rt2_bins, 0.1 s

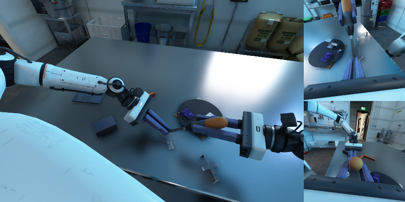R 433 54 919, -12 96 -26, 99 11 -6, 34. L 416 156 809, 14 -77 -62, -98 -17 -1, 9. Base. Head 33 47. Camera 137 43 1305, 57 37 -74, 54 -84 0

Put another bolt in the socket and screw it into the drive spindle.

0 128 126 130 128 128 128 255 128 128 128 128 128 128 236 128 128 128 128 128
